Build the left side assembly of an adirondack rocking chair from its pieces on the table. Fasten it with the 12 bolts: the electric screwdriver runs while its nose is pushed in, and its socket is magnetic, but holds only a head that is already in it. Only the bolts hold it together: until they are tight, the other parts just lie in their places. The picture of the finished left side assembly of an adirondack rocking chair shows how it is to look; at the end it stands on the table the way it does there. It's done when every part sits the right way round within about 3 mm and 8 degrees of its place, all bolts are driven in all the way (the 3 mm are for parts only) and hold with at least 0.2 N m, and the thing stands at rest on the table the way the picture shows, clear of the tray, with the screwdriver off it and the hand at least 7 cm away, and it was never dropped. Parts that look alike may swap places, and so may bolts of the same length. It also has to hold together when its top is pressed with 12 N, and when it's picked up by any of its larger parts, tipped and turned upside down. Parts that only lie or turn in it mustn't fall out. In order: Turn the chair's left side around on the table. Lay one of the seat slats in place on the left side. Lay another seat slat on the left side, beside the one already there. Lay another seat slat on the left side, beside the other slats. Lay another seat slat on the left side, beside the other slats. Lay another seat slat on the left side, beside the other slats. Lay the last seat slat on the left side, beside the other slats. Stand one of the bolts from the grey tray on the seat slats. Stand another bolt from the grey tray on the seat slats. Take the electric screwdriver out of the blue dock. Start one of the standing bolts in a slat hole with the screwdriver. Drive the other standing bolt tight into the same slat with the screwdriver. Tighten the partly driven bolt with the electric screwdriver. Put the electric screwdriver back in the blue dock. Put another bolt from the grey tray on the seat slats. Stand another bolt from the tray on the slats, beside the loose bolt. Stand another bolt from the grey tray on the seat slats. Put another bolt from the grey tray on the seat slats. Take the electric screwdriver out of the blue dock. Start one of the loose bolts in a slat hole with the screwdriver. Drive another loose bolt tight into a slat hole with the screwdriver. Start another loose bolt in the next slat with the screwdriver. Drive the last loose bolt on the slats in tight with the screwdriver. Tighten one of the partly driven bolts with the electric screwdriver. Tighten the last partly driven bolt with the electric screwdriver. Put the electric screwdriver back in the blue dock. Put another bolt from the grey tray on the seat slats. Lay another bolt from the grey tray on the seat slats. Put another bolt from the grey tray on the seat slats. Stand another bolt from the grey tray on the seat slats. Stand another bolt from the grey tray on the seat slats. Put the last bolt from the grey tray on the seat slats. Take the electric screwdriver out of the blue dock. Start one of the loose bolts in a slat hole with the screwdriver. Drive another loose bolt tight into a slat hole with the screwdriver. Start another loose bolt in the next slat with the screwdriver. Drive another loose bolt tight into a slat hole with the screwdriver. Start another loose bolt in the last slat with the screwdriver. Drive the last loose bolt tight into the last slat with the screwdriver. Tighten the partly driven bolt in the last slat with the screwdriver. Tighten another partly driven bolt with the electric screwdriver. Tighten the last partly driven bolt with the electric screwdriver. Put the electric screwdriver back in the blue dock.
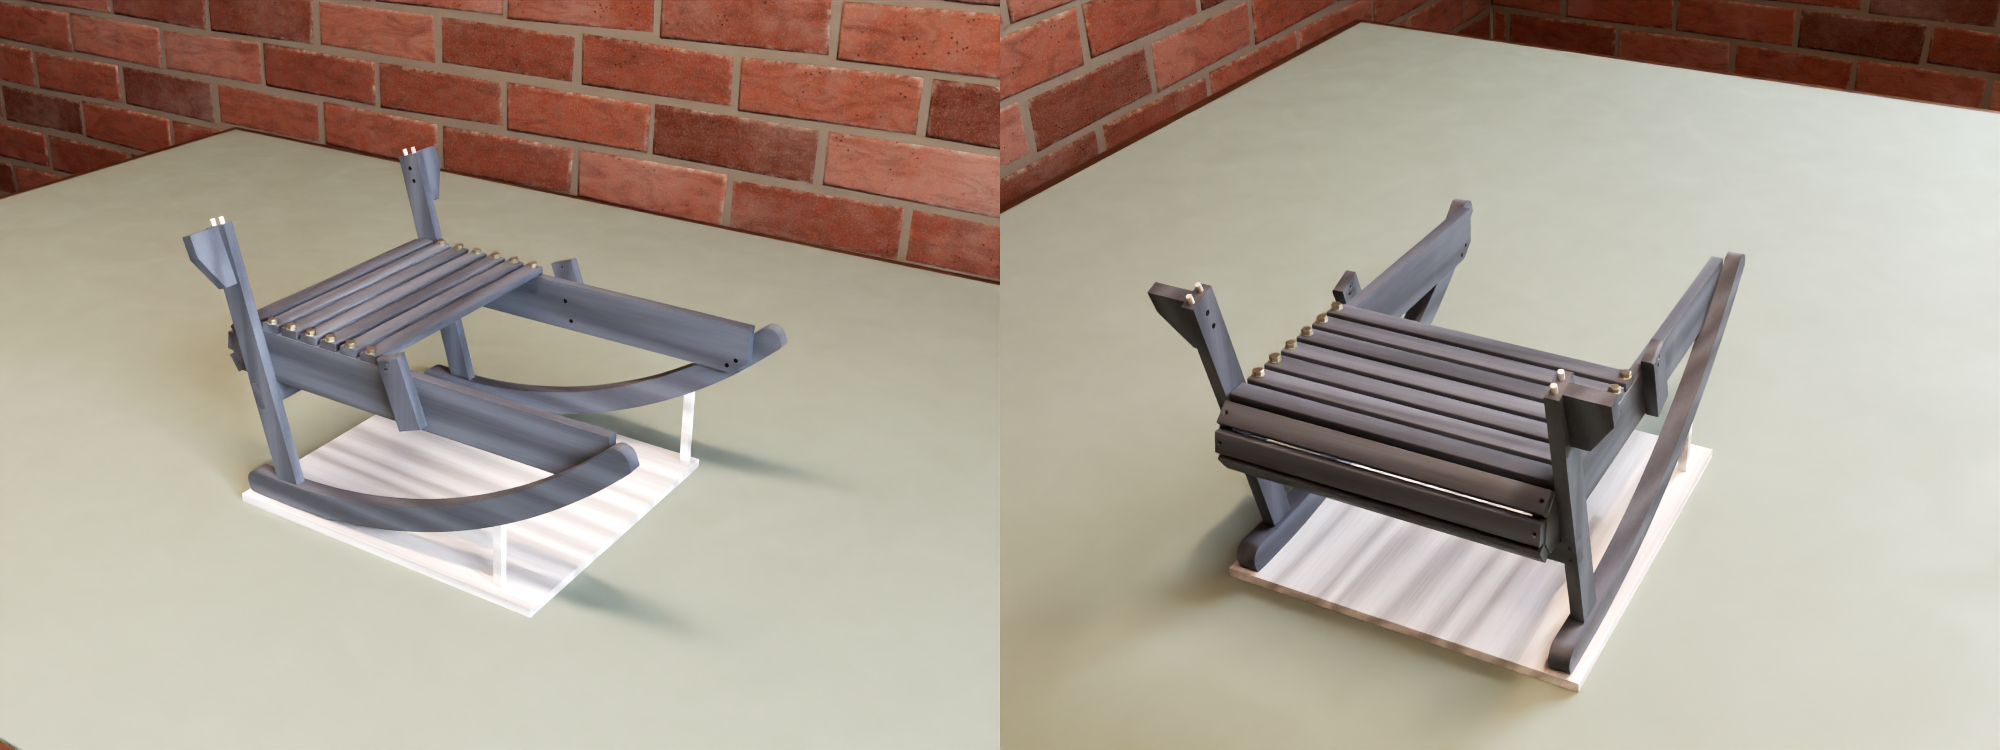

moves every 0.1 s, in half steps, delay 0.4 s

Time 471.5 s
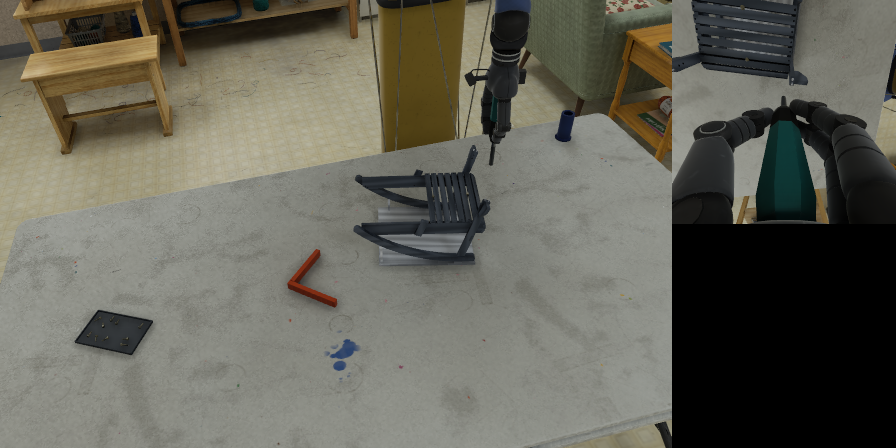C542 R578695545499600500498500600018t500476676i515516677m485518678e489559580

R481492476
R490494490499502501500
R496494499
hold
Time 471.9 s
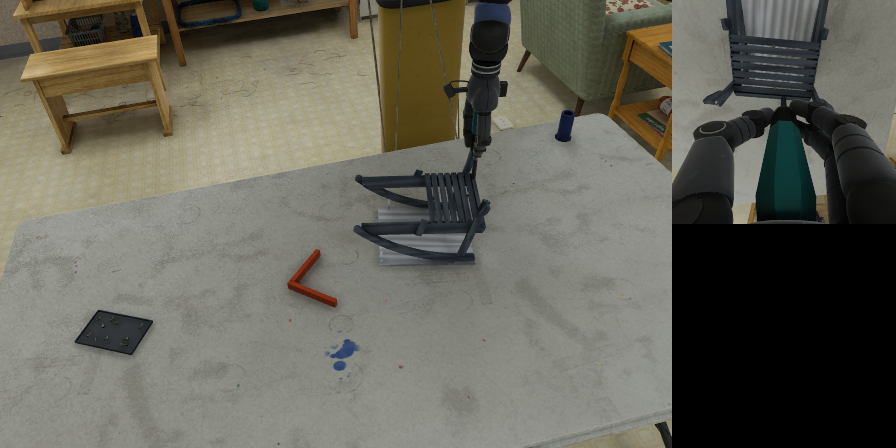C542 R566694531499600500501500600018t500476676i515516677m485518678e483559582

R503494503
hold
Rt500521491
hold
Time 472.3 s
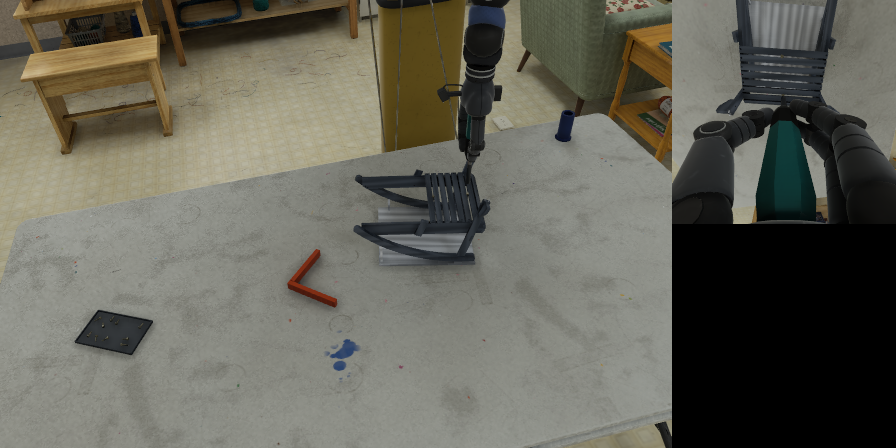C542 R563694528499600499503501600018t500476676i515516677m485518678e482559582

hold
hold
hold
hold
hold
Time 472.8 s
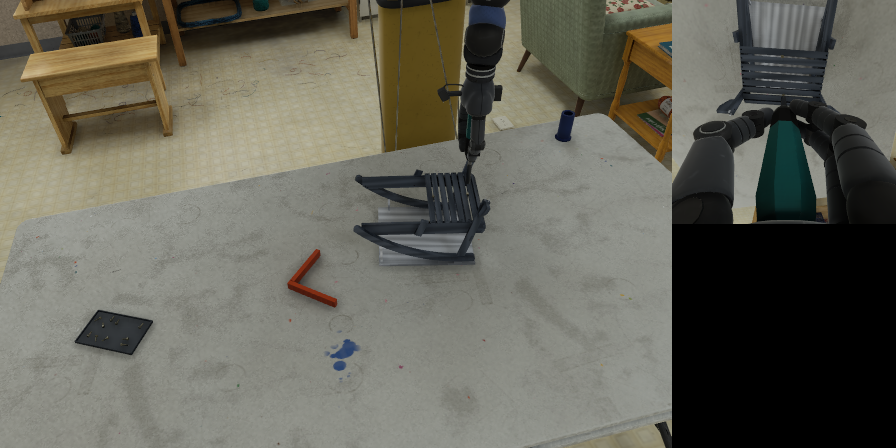C542 R563694528499600499503501600018t500476676i515516677m485518678e482559582

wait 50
R504496501
hold
R506494503
hold
hold
hold
hold
hold
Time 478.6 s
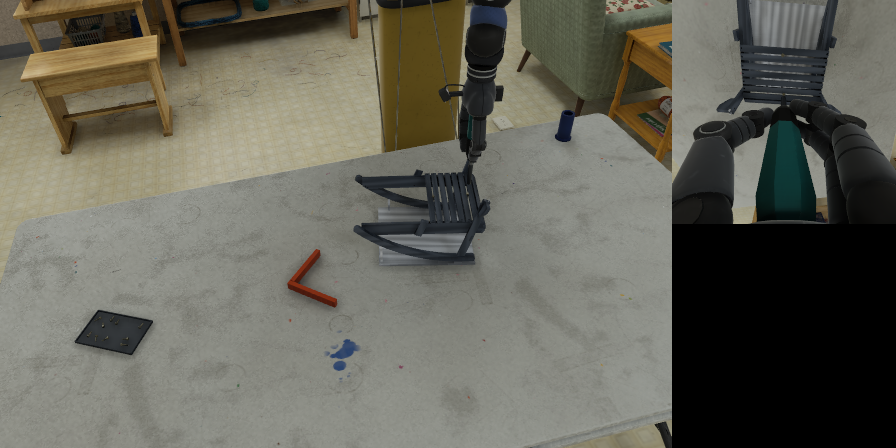C542 R563694527499600499503501600018t500476676i515516677m485518678e483559582

hold
hold
hold
hold
hold
hold
hold
hold
hold
hold
hold
hold
hold
hold
hold
hold
hold
Rm500481492
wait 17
R502498504
R502504504
R500512503
R500518503t500521492
R500518503e504516496
R502516504
